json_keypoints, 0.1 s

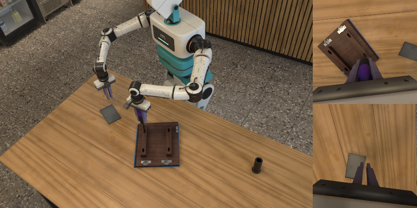R 528 -134 98, -1 -1 -100, -100 3 1, 13. L 497 217 160, 0 0 -100, 37 -93 0, 31. Base. Camera 974 1223 1479, -34 -59 -74, -80 59 -10
{"right": {"points": [528.8, -133.4, 217.8, 544.4, -134.7, 97.7, 511.7, -133.7, 97.9]}, "left": {"points": [497.6, 216.9, 279.8, 506.9, 192.7, 159.9, 488.1, 240.3, 159.8]}, "base": [0.0, 0.0, 0.000]}

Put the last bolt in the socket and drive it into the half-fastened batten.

{"right": {"points": [528.9, -133.4, 217.5, 544.4, -134.7, 97.4, 511.7, -133.7, 97.6]}, "left": {"points": [497.1, 216.4, 279.7, 505.0, 195.8, 159.8, 489.0, 236.3, 159.7]}}
